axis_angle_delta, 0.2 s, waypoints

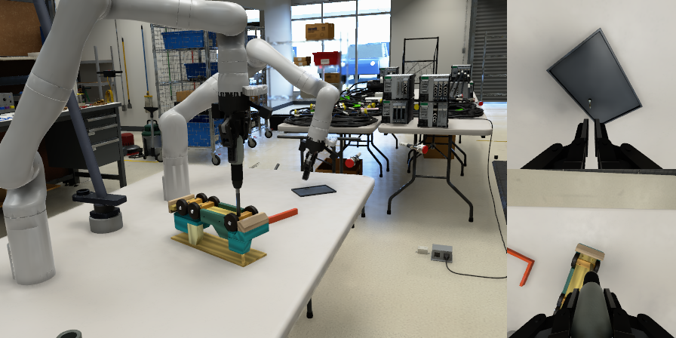R 509 -75 288, -2 0 -100, 2 -100 0, 35. L 492 575 69, -28 -3 -96, 10 -100 0, 8. Camera 990 -1062 509, -39 89 -24, 92 39 -4

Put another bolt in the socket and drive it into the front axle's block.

right position: 0.0 0.0 0.6; rotation: 0.09 -0.71 0.69 0.1; gripper: 2.5
left position: 0.0 0.0 0.0; gripper: 0.9
